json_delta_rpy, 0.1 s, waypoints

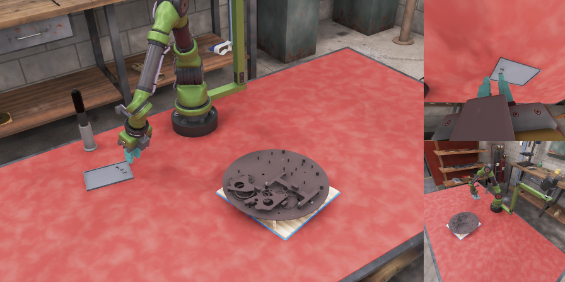R 140 -291 72, -32 -13 -94, 37 -93 0, 20. Camera 1238 -579 917, -72 37 -59, 50 87 -6

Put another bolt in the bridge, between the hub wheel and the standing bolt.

{"arm": {"position": {"x": -18.7, "y": -14.3, "z": -14.5}, "rotation": {"roll": -2.1, "pitch": 4.4, "yaw": 0.0}}}
